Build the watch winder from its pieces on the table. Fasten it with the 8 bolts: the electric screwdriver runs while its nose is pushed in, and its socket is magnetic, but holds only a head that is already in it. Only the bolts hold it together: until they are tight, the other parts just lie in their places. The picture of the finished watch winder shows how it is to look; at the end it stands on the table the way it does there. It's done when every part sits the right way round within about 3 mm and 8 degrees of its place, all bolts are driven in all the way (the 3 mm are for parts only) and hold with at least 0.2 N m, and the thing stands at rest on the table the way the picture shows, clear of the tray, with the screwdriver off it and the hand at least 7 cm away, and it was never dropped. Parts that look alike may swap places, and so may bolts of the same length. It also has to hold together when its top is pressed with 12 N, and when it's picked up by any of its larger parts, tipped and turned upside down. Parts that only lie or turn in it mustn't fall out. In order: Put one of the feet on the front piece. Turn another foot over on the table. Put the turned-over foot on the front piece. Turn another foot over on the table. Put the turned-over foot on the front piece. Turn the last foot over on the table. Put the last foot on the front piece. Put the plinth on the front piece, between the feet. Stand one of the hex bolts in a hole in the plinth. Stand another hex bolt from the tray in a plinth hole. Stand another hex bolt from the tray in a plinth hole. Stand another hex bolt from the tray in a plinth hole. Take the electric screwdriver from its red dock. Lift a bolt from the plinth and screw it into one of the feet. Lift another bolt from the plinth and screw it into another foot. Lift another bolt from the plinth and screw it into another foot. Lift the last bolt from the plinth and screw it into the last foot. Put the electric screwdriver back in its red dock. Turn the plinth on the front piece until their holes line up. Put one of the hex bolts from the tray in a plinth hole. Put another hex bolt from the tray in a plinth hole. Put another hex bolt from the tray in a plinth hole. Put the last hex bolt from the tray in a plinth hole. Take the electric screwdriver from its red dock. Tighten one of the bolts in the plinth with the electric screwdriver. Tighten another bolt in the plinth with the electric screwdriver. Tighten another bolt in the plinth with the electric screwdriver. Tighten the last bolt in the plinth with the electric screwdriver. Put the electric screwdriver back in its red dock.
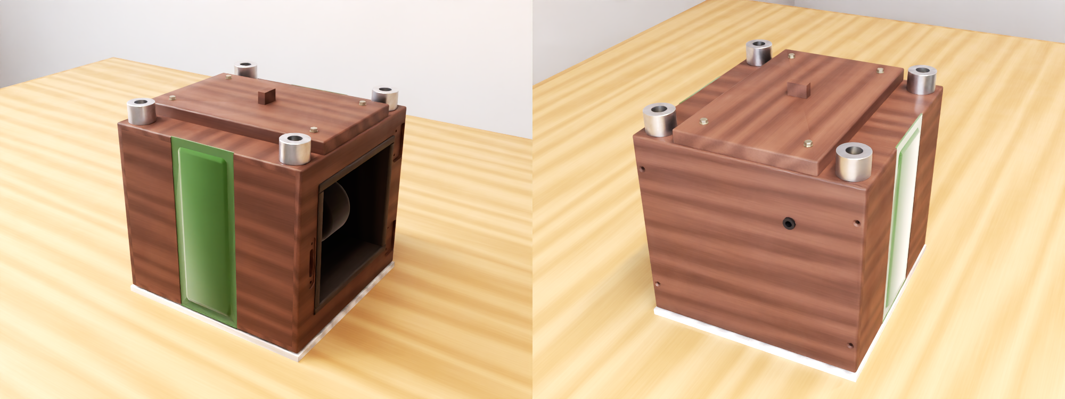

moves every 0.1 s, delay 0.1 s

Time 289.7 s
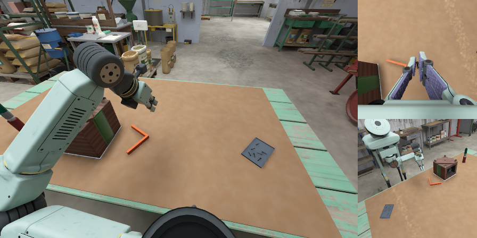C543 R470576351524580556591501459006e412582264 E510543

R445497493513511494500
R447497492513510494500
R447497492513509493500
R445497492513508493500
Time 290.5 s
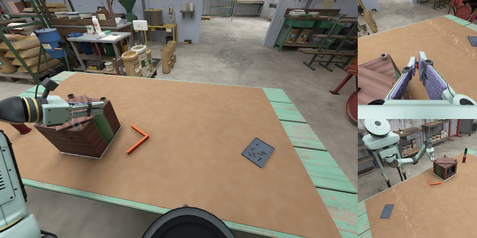C543 R423573344554546571578503438006e417612247 E510543

R447500487513502491500
R446501486513502491500
R449503487512502491500
R454504488510502492500
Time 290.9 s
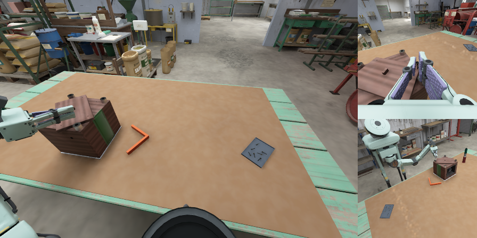C543 R400573337562523575577505436006e418615247 E510543

R466507491507501495500
R481509495504500497500
R492509499
R498508501500500500500
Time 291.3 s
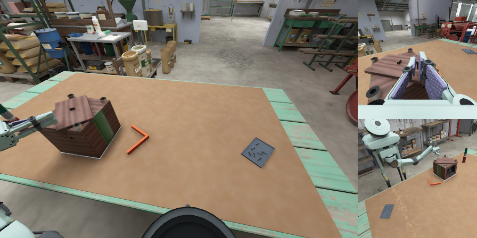C543 R388577334564511576576505435006e418613249 E510543

hold
R501502501
hold
R500500500
hold
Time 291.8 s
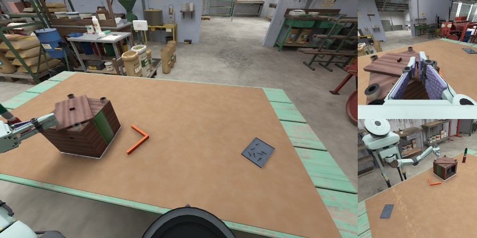C543 R387579334564512576576505435006e418614249 E510543

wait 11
R500502500
R500504500
R500506500
R500506500
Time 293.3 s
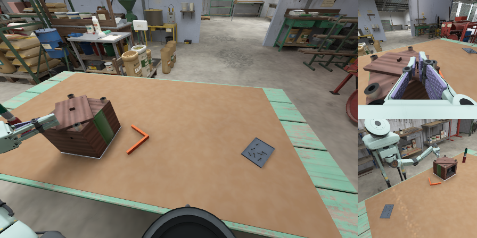C543 R387579334564512576576505435006e418615249 E510543

R500506500
R500505500
R500504500
hold
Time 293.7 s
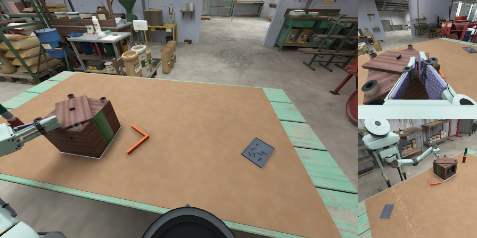C543 R387582334564512576576505435006e419616249 E510543

R500501500
R500500501
hold
R500501501
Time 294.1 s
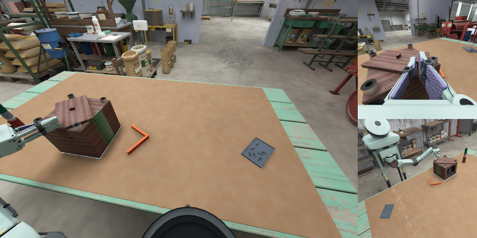C543 R387582334564512576576505435006e419616249 E510543

R500501500
R500501499
hold
R500500499
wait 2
R501500500
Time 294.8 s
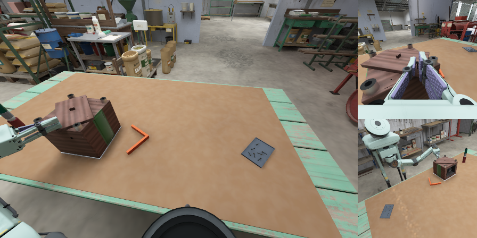C543 R387583334564512576576505435006e419616249 E510543

hold
R500501501
hold
R500501500
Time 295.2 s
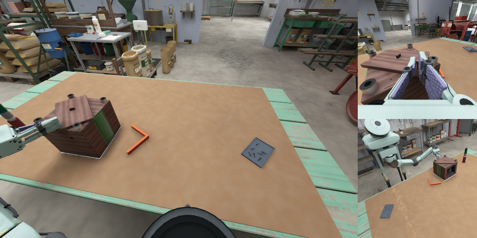C543 R388583334564512576576505435006e419617249 E510543

R500501500
hold
hold
hold
hold
R500501500500500500500
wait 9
R500500500500500500505
hold
hold
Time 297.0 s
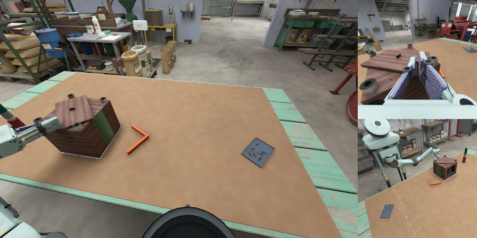C543 R388583334564511576576505435007e419617249 E510543

hold
hold
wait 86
R501500501500500500509
R501498500
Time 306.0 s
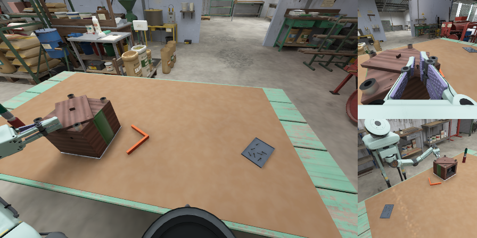C543 R388583334564511576576505435011e419617249 E510543

R500494500
R502487500499500501500
R506483501498500501500
R517484503495502504500
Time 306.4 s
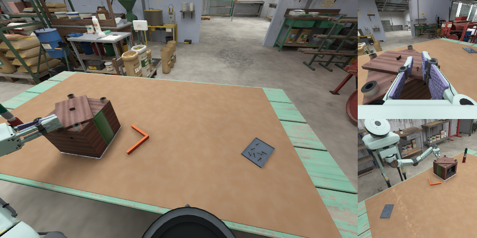C543 R388580334564512576576505435020e418615249 E510543

R530488505490503508500
R540492507487504511500
R544497508486504512500
R546499510486504513500
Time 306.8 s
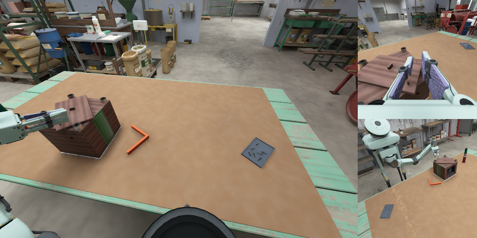C543 R400575336565528571573504432020e417612248 E510543

R545499510486504513500e494482500
R546501510486504513500e492474497
R547503510487504512500
R548504509487504512500
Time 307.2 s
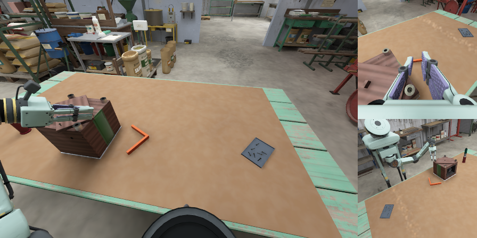C543 R419575341560554559568503427020e414604248 E510543

R550505509487505513500e494474512
R552506507488504513500e493464506
R553509505489504512500e495464506
R551511504490503511500
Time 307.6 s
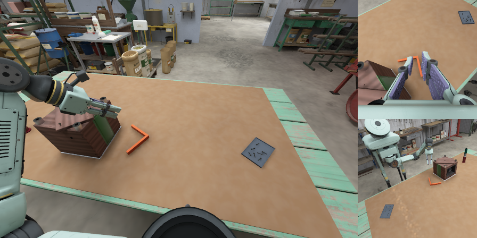C543 R441576344551575543563502423020e412592251 E510543

R552514505491503511500
R553516505492503510500
R551515503492503509500
R550516501493502509500
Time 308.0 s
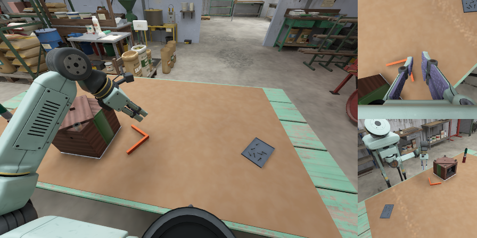C543 R464583346539587530560501420020e412581259 E510543

R551518500494502508500
R550520499494502507500
R548521499495502507500
R548520499495502507500
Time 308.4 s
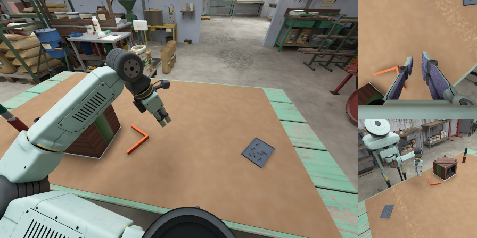C543 R485591346528594519557500418020e415572273 E510543

R552520498495502507500
R552519498496502506500
R550518498496502505500
R550517496496501505500
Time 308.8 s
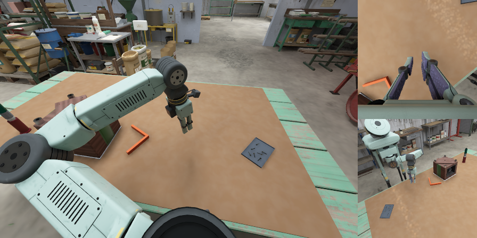C543 R507599346518598512555500416020e424564291 E510543

R552517495496501505500
R552517495497501505500
R550516495498501504500
R551515493498501504500
